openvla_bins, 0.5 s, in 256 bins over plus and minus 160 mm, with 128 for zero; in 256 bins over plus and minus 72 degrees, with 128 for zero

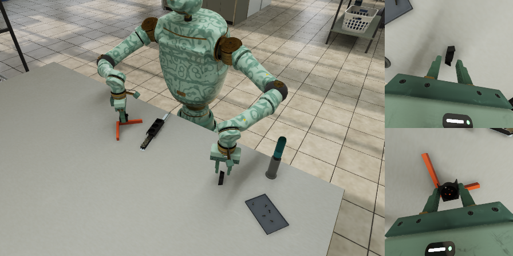R -342 -55 1303, 0 77 63, 15 63 -77, 45. L 123 173 1059, -3 78 63, -98 -15 13, 36. Base. Camera 866, 3 -77 -63

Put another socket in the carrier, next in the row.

201 162 87 128 67 79 81 128 128 128 128 128 128 83 128 128 128
